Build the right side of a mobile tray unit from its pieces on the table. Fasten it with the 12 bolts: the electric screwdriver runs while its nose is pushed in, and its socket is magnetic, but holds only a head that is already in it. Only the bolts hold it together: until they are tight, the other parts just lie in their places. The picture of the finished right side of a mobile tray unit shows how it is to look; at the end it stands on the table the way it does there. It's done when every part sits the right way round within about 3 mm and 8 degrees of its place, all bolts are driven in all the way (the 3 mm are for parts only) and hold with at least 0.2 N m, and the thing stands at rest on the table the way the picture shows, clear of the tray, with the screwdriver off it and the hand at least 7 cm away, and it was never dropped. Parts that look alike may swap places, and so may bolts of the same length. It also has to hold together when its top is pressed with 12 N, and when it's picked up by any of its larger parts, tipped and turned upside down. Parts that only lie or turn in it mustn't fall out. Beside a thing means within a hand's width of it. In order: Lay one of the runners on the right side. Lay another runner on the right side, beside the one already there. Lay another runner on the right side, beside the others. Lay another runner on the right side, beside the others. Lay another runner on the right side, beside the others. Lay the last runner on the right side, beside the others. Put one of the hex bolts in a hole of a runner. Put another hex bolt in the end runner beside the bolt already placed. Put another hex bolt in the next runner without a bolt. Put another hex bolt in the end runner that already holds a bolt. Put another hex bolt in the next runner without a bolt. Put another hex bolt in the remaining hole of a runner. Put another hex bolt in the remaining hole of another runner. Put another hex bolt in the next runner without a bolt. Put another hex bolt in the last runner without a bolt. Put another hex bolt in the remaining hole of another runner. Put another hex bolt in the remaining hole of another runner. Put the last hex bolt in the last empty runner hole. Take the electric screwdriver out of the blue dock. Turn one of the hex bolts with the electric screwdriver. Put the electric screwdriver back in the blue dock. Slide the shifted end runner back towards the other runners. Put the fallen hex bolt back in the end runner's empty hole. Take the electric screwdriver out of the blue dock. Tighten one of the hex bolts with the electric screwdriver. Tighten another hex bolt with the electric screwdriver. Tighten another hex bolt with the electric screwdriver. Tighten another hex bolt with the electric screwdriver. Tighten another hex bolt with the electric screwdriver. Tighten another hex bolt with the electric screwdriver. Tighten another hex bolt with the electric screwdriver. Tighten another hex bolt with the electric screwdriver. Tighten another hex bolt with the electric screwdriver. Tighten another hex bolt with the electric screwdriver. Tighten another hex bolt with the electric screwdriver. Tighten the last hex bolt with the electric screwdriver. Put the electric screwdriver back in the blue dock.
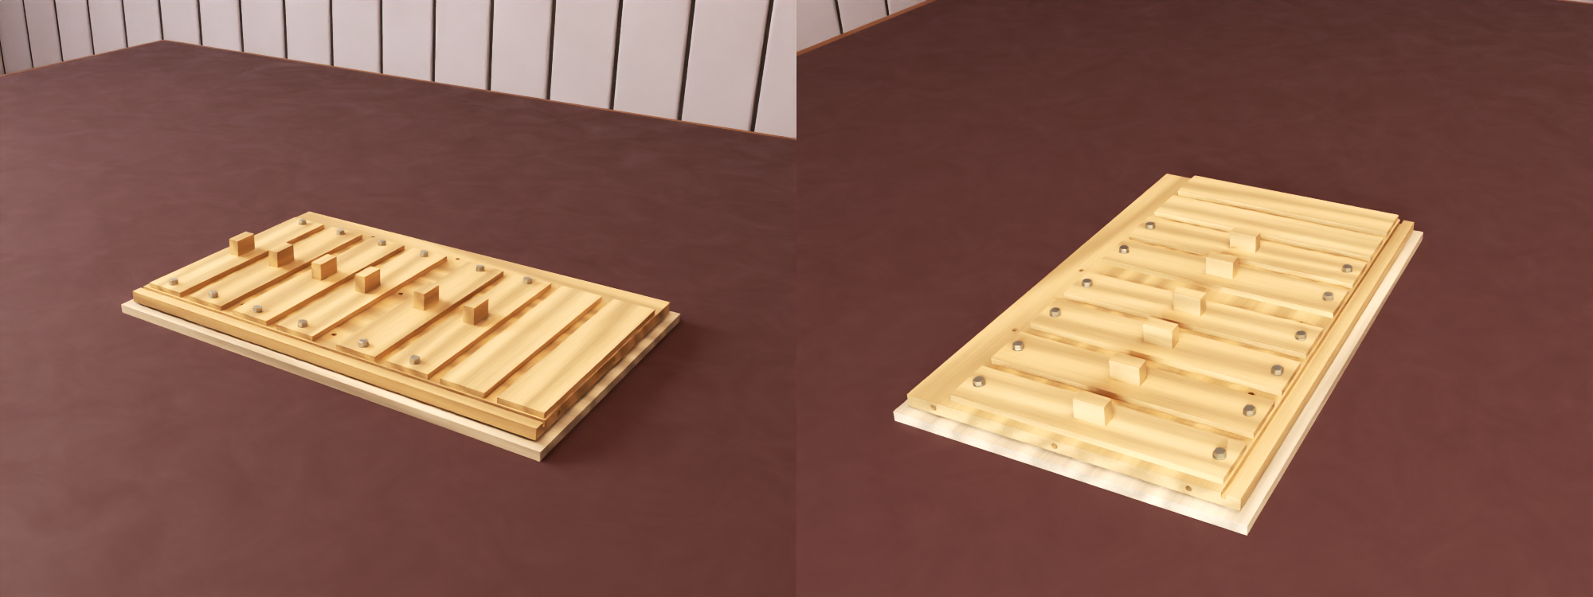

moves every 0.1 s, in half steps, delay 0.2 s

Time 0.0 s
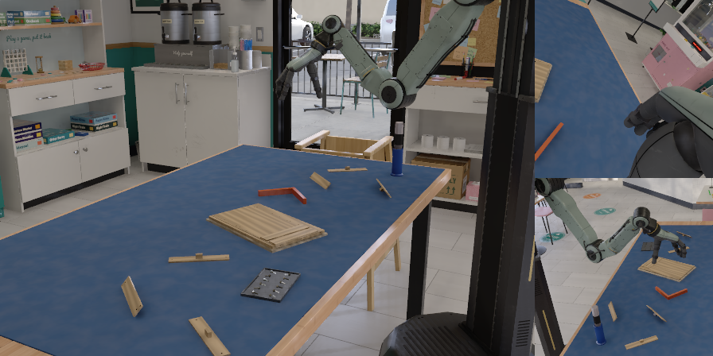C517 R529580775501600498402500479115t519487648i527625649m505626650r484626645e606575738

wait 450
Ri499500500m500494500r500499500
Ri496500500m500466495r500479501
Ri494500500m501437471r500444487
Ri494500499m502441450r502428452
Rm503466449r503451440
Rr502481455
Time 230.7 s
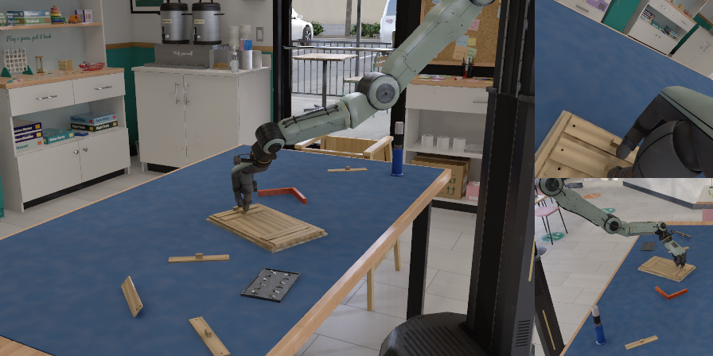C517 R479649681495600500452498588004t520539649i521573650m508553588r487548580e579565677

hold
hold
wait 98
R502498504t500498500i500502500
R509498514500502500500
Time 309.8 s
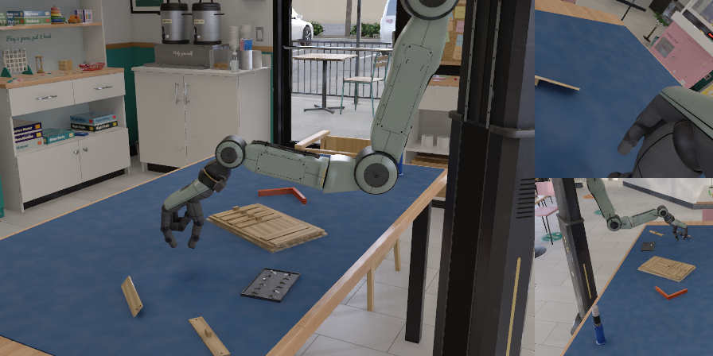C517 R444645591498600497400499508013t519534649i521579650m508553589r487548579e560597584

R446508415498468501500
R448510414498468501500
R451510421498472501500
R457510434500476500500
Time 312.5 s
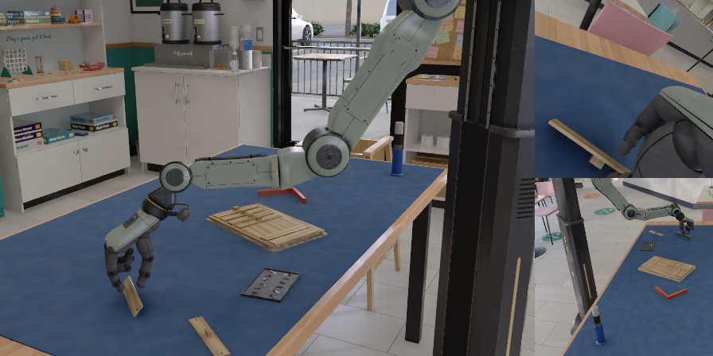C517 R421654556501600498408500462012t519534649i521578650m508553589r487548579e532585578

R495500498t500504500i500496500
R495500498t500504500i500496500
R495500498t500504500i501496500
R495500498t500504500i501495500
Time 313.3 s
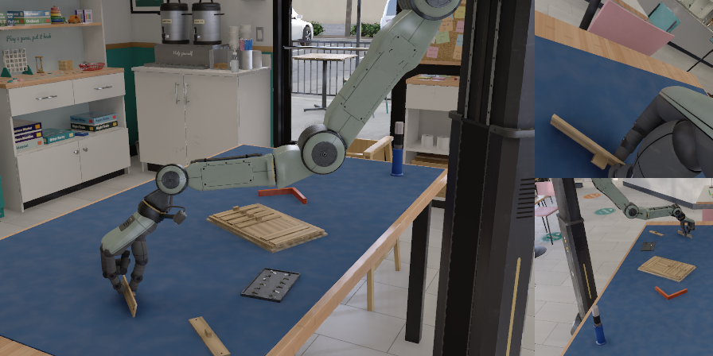C517 R418655555501600498408500462000t520543649i522569650m508553589r487548579e529583578

R486500493t500499500i500502500
R486500493
R488502494t500499500
R494506496t500496500i499504500
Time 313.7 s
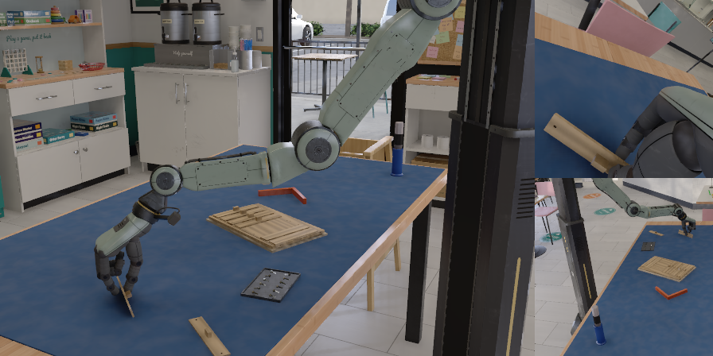C517 R415655553500600498408500462001t519542649i521571650m508553589r487548579e526581577

R499508498t500498500i500501500
R503508501t500496500i499504500
R503506501t500499500i500501500
Rt500496500i499504500
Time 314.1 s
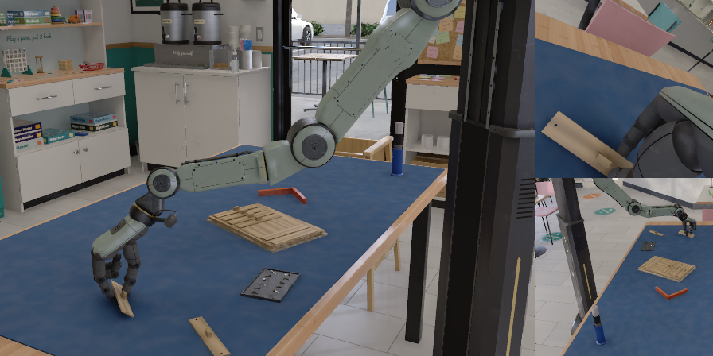C517 R414656553501600498408500462005t519539649i521573650m508553589r487548579e523579577

R498500501t500499500i500501500
R496500500t500496500i499504500
R495498498t500499500i500501500
R499490498t500496500i499504500
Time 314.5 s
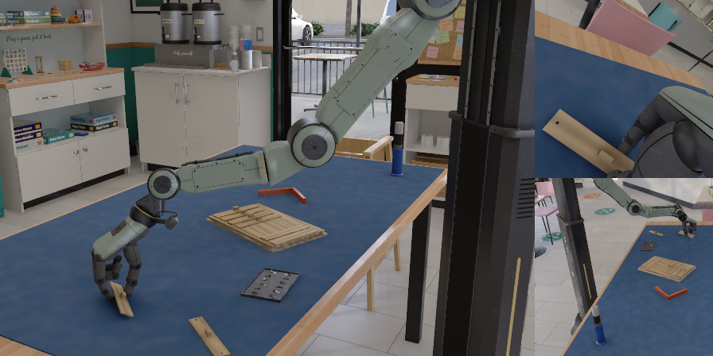C517 R414657553500600498408499462009t519536649i521576650m508553589r487548579e523579577

R502482499t500499500i500501500
R503478501t500496500i499504500
R503474501t500501500i500499500
R506478495497508504500i500499500
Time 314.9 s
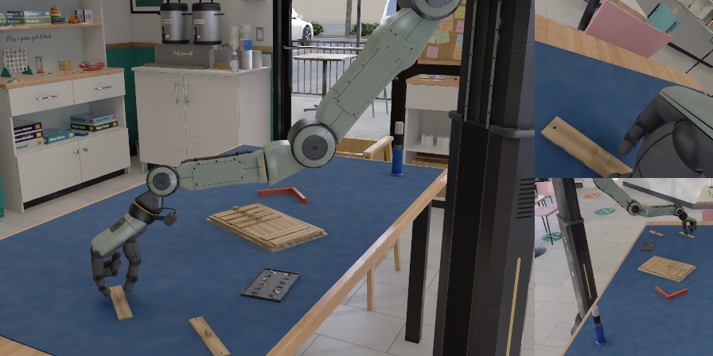C517 R414654553500600498408499462014t519533649i520579650m508553589r487548579e523579577

R510486484495516509500i500499500
R514494478494520510500t500504500i500497500
R512496479494520512500t501503499
R507498486495514509500t501506498i501493498m500500498r500500498
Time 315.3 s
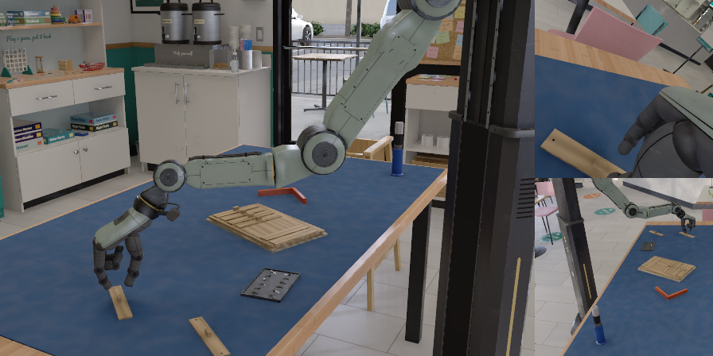C517 R415650551496600495405494469013t519534649i520579650m508553589r487548579e529583576

Rt501510497i502490497m500500496r500500496
hold
Rt500505499m500500496r500500497
Ri500499500m500500496r500500497
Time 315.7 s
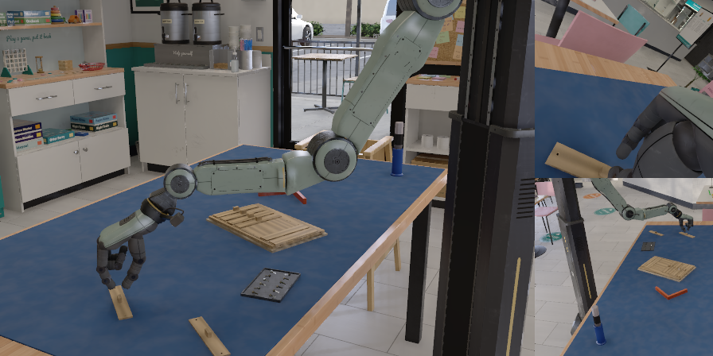C517 R416650548490599493403489478000t520543646i522570648m508553586r487549576e534586575

R502500499i500499500m500500496r500500497
Rt499491503i498508503m500500506r500500506
Rm500500503
Rm500500503
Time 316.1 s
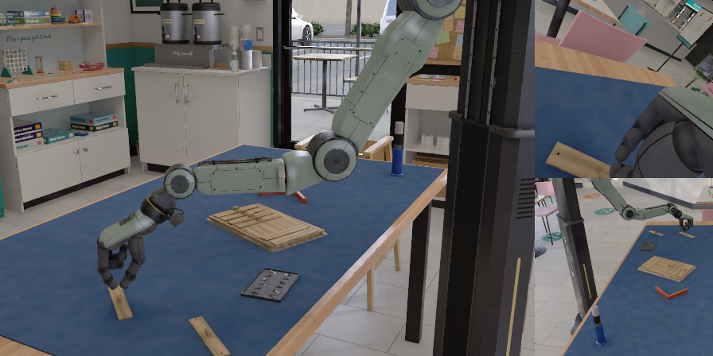C517 R416650548490599493403489477000t520545646i522568648m508553582r487548573e534586575

Rm499500503
Rm499500503
hold
Rm500500501
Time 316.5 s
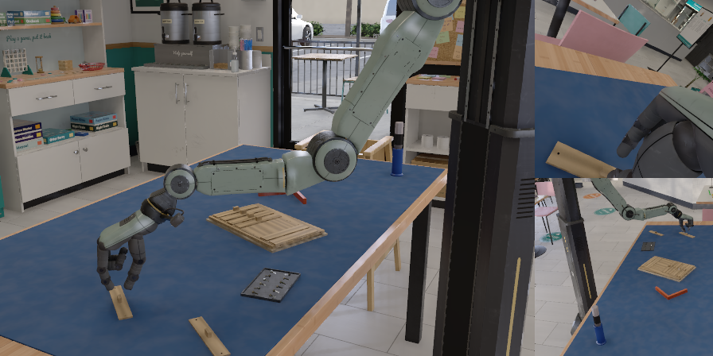C517 R416650548490599493403489477008t519536649i521575650m508552588r487549580e535586575

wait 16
R500504500
R500512500
R500520500
R499526498
R500526500
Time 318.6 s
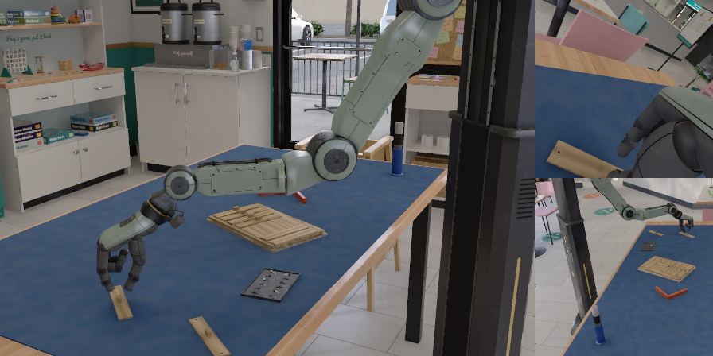C517 R416651548491599493403489477009t519536649i521575650m508552589r487549580e534586574

R500518500
R500508500t500504500i500496500
Rt500506500i501494500
Ri501494500
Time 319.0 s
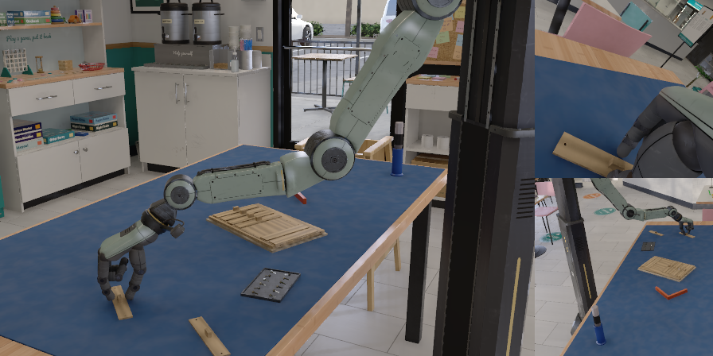C517 R416656548491599493403489477009t519536649i521575650m508552589r487549580e533586574

Rt500505500i501494500
Rt500505500i500494500
Rt500505500i501494500
Rt500501499i500497499
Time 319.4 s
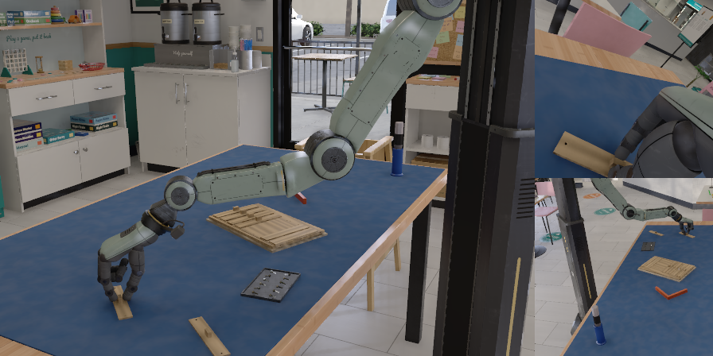C517 R416656548490599493403489477000t519542649i522569651m508552589r487549580e533585574

Rt501507497i502491496m500500499r500500498
Rt502514495i503485494m500500496r500500496
Rt502519494i503481493
Rm500500496r500500496
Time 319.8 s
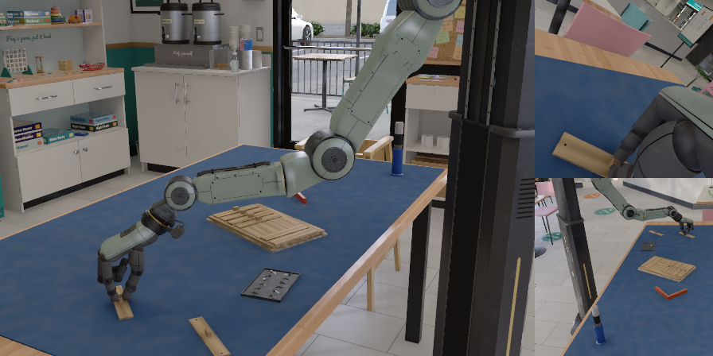C517 R416656548490599493403489477000t519543649i522566651m508552589r487549580e533586574

Ri503482493m500500496r500500497
Rr500500497
Rm500500496r500501497
Rt502519493m501500496r500501497
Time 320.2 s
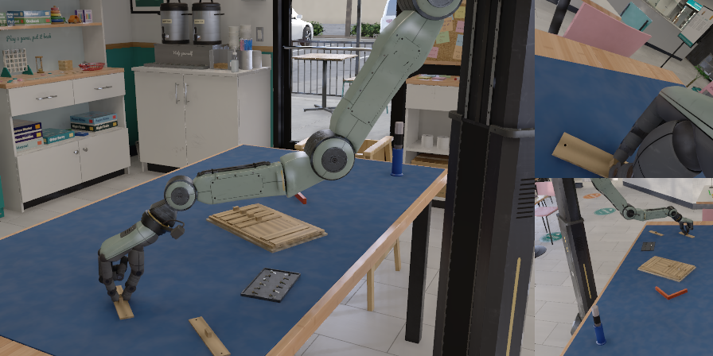C517 R416656548490599493403489477000t519544649i522565650m508553584r487549574e533586574

Rr500501497
Rm500500497r500501497
Rm500501497r500501497
Rr500501498
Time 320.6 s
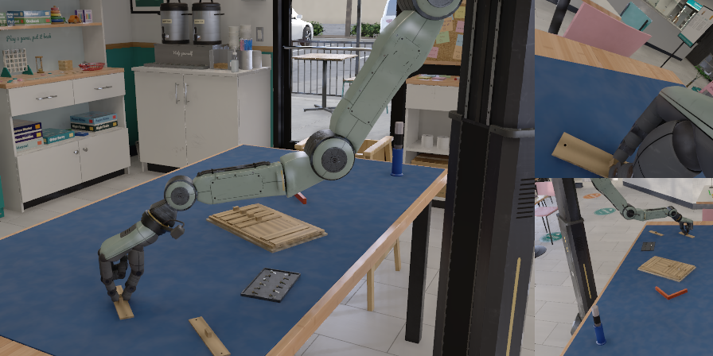C517 R416656548490599493403489477000t519544649i522565650m508553579r487550571e533586574

Rr500501499
hold
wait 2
R500496500
R503488501
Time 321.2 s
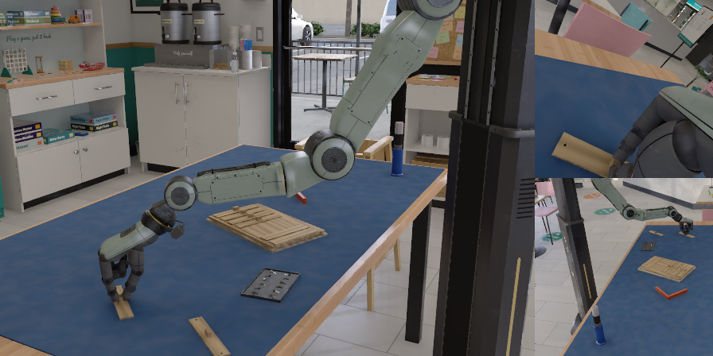C517 R416656548490599493403489477000t519544649i522565650m508554576r487551568e533586574

R507480510500504500500
R515476522500508500500
R530478539500512500500
R542482555500518500500
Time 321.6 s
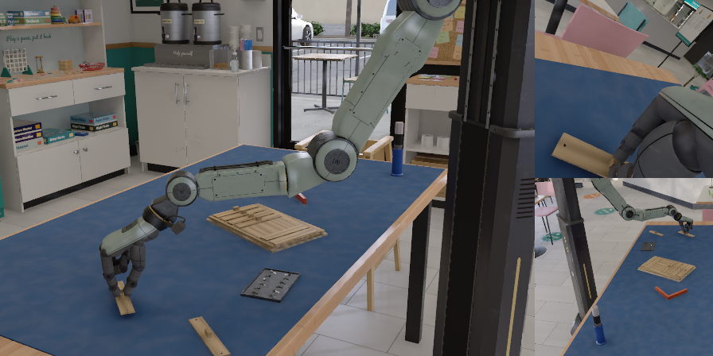C517 R417653550490599494403489480000t519544649i522565650m508554576r487551568e535587575

R552488568501522497500
R558494574501526497500
R560498580501528497500
R562500583501528497500
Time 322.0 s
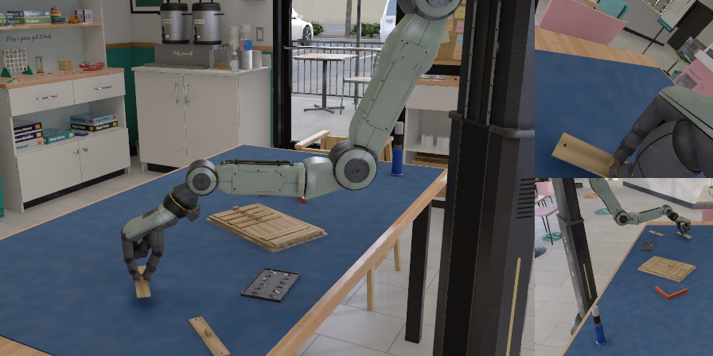C517 R427649562490599495401490494000t519544649i522565650m508554576r487551568e547593578

R562500583501528497500
R561500582501528497500
R559498582501528497500
R558496583501528497500
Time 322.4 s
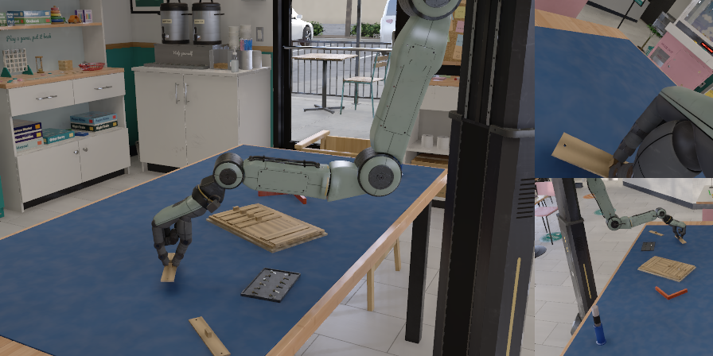C517 R441649580490599497402490515000t519544649i522565650m508554576r487551568e562597581

R557496582501528497500
R559498581501528497500
R559498581501528497500
R558498583502528499500
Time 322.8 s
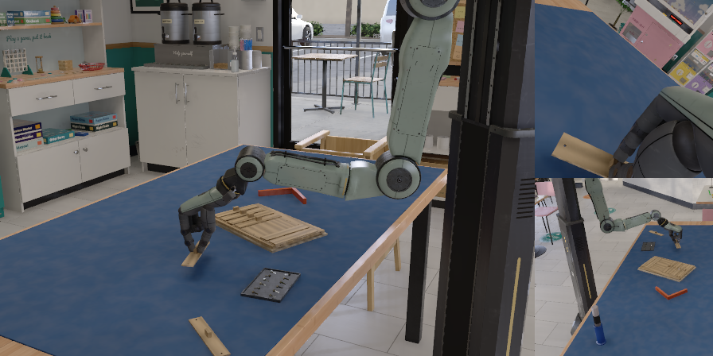C517 R455648598490600498407492536000t519544649i522565650m508554576r487551568e574600583

R560498584502528499500
R563500585501528497500
R563500585501528497500
R560498584501528497500
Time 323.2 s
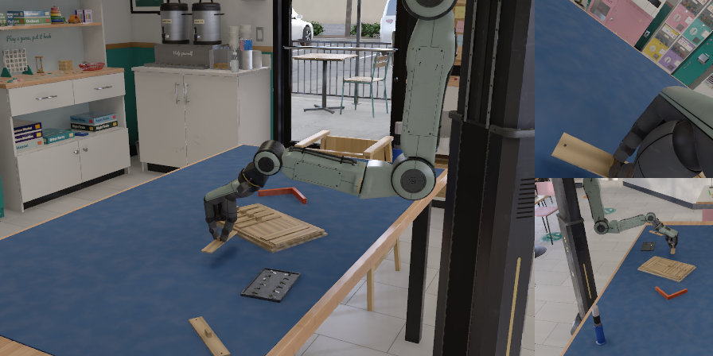C517 R468647616491600500417492555000t519544649i522565650m508554576r487551568e583600582

R560498584501530497500
R558498585501530497500
R558496585501528497500t503519493
R558496583501528497500
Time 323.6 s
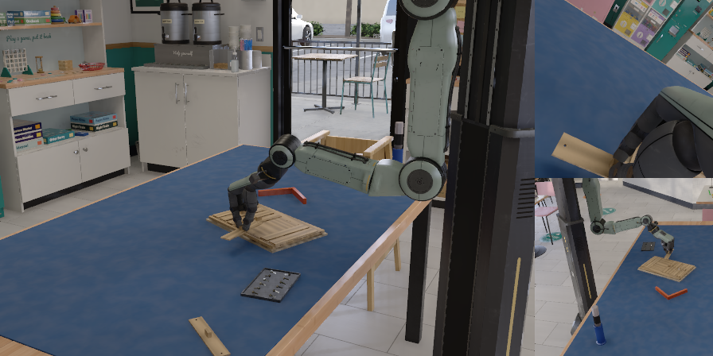C517 R482647635492600501431494572000t519544649i522565650m508554576r487551568e589600580

R551502575501524497500
R544508563501522497500
R531514545502516499500
R520518528504510498500
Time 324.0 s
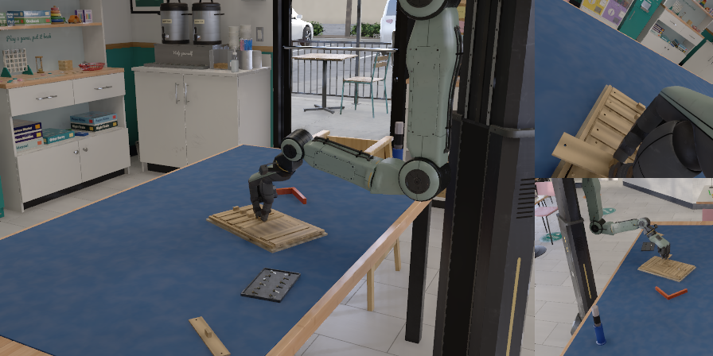C517 R495647652493600501446495584000t519544649i522565650m508554576r487551568e589600579

R512516512
R504510503502502499500
R500508500
hold
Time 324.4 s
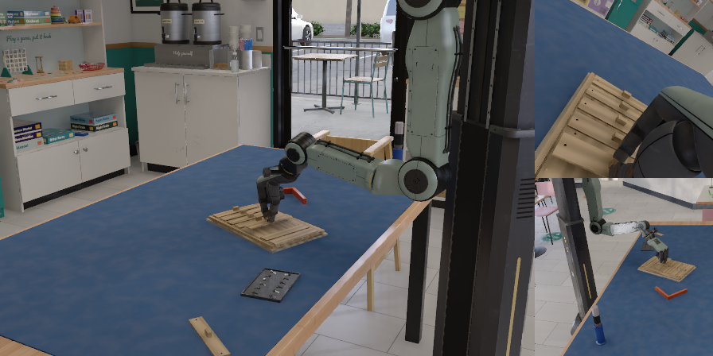C517 R499650657494600503451494587000t519544649i522565650m508554576r487551568e589600579

hold
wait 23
Rt502519494
R500504500
R500508500501500502500
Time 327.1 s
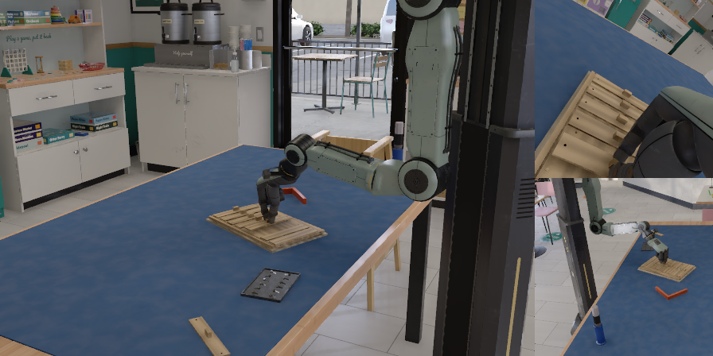C517 R499651657494600503451494587000t519544649i522565650m508554576r487551568e589600579

R500508500
R500506500
R500504500
hold
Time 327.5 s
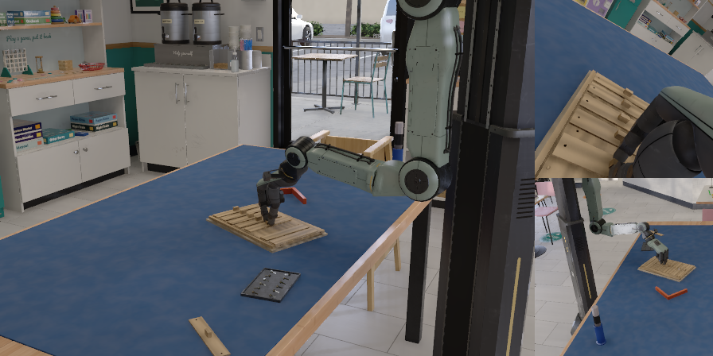C517 R499652657493600504452493587000t519544649i522565650m508554576r487551568e589600579

R500502500
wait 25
Rt502518493i503484493
Rt501509497i501492497
Rt499500500i499500500
Rt500499500
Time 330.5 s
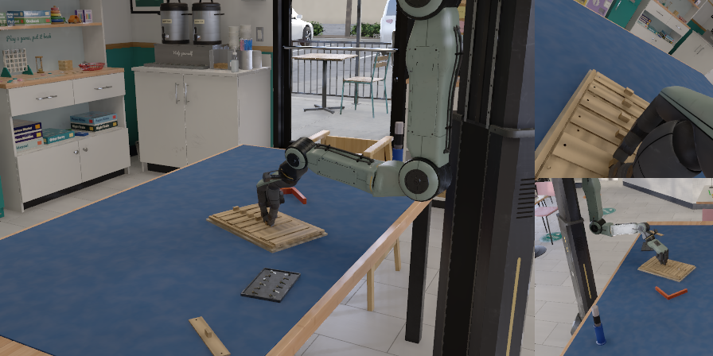C517 R499653657493600504452493587000t520544649i523565650m508554576r487551568e589600579

Rt500499500i500501500
Rt500499500
Rt500499500i500501500
Rt500495500i499506500m500500501r500499501
Rt500496499i499507499m500501504r500498506
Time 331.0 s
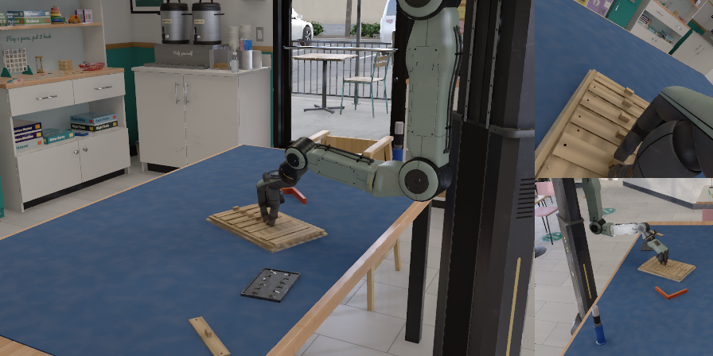C517 R499653657493600504452493587000t519542649i522567651m508554576r487551568e589600579

Rt500499500i499505500m500500507r500497508
Ri500501500m500499506r500498508
Rm500500504r500499506
R502498499m499498505
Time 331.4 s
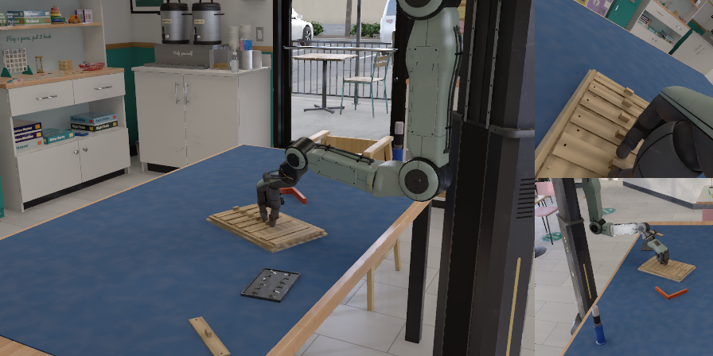C517 R499653657493600504452493587006t519538649i521574650m509554582r487549574e589600579

R502492499m499498505
R501484497m500499504r500500501
R499478498m500501502
R499476498
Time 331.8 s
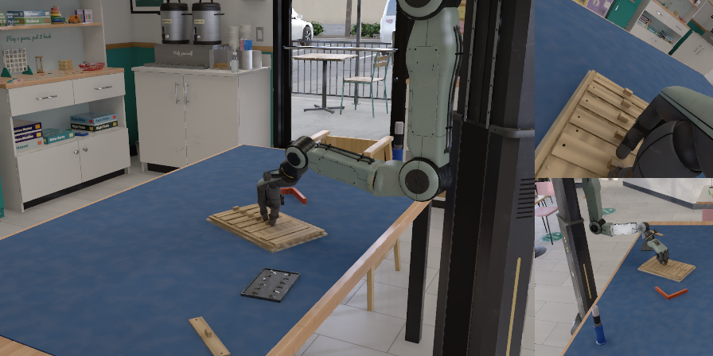C517 R499651657493600504452493587004t519539649i521573650m508551588r487548579e590600578

R498482501m500501501
R500492500
R500498500
hold
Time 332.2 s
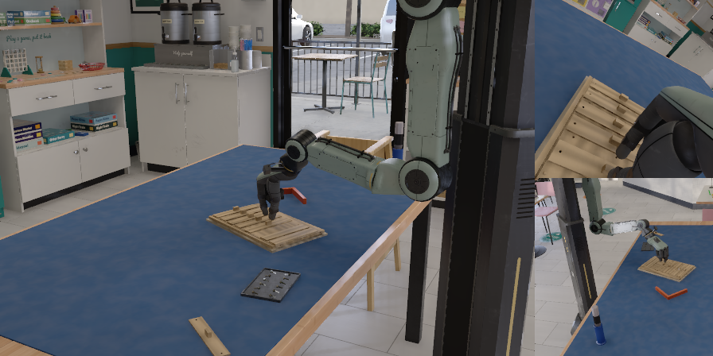C517 R499647656493600504452493587004t519539649i521573650m508553589r487548579e590600579

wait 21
Ri500501500
R496500491500498500500t500498500i499503500
R488500479500494500500t501500500i500501500
R481502460500488500500t500498500i499502500
R474502441501482502500
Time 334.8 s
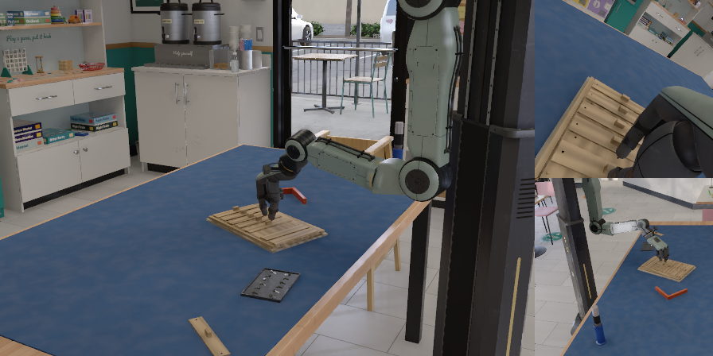C517 R498647655493600503450493587006t519538649i521574650m508553590r487548579e590600578

R464502424501476502500
R458500412500474500500i500501500
R457500405500474500500
R458502403498472501500
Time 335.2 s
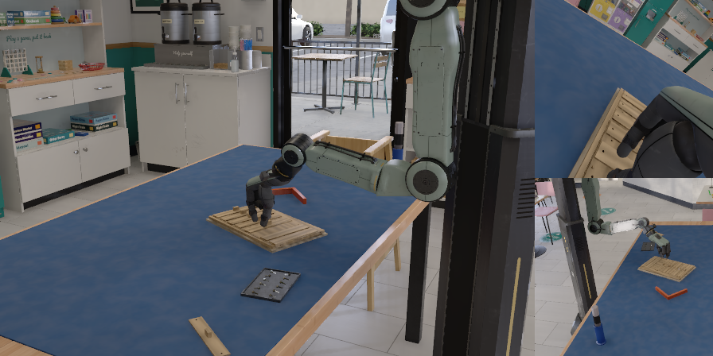C517 R491648641492600504438492578008t519537649i521575650m508553590r487548579e593600578

R461504404498472501500
R464504406498474501500
R466502405498474501500
R466502401498474501500
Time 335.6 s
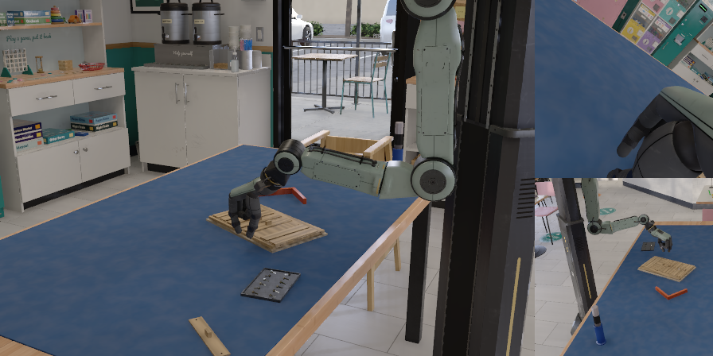C517 R481648620492600503423492564008t519537649i521576650m508553590r487548579e594600579

R470502399498474501500
R473500398496476502500
R478500398496476502500
R481502396498474501500
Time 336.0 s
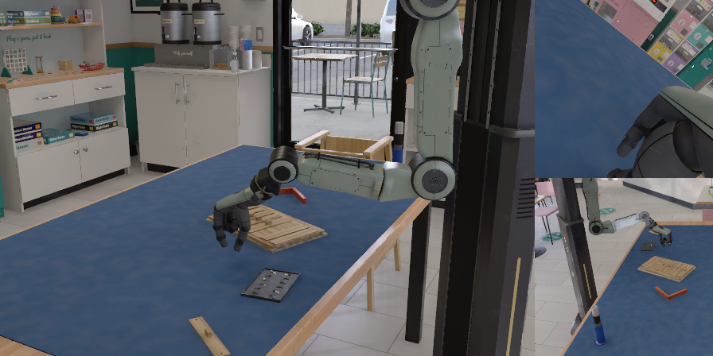C517 R474648598491600501413492548008t519537649i521576650m508553590r487548579e593600581

R484504397498474501500
R484504397498474501500
R488502397498474501500
R493500397498474501500
